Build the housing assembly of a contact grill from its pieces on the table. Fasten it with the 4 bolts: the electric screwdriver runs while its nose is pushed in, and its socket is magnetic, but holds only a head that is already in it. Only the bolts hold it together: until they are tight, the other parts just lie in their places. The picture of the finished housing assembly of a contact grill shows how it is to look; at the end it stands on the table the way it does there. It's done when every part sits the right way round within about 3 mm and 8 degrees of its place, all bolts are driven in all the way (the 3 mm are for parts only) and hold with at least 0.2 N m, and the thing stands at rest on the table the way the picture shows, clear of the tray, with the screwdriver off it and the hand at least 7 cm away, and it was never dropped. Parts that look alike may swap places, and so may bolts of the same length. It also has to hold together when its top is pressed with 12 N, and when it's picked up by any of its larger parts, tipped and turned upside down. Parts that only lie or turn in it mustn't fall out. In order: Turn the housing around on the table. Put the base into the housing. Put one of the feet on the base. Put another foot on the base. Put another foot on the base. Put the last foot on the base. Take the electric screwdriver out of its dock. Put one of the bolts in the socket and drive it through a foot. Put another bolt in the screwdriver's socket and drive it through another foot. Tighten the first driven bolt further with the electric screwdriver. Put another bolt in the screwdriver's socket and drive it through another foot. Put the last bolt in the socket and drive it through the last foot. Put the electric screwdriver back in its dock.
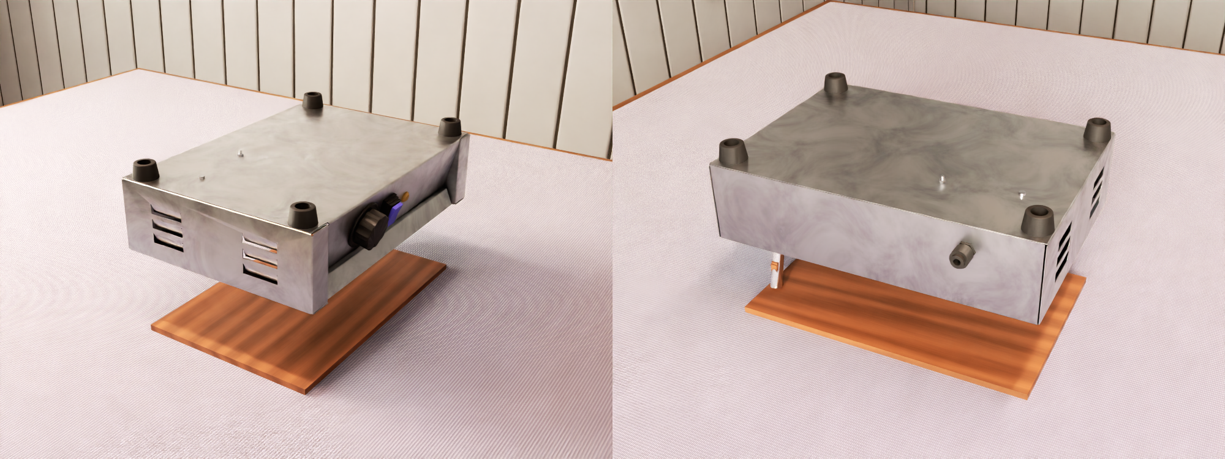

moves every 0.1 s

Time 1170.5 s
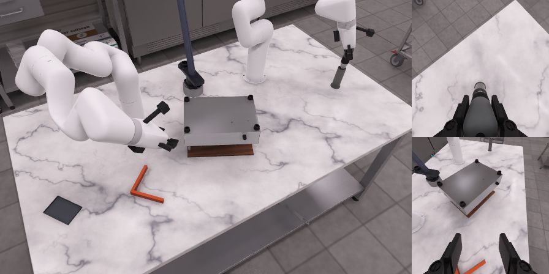C549 R469691415549571550571500429060e373649468 L665717569535594494483500401036e552627612

L501504500
L500504501
L500504500
L501502501
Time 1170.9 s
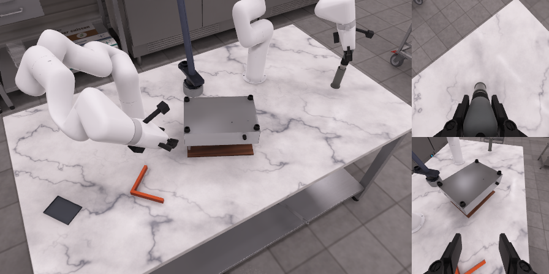C549 R469691415549571550571500429060e373649468 L665719569534594494483500401036e553627611

L500502500
L500499500500500500500
hold
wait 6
L500500500500500500528
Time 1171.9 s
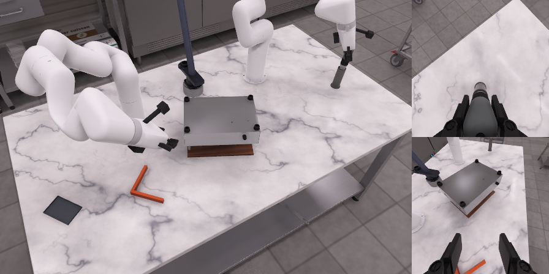C549 R469691415549571550571500429060e373649468 L665719569534594494483500401036e554627611

hold
hold
hold
hold
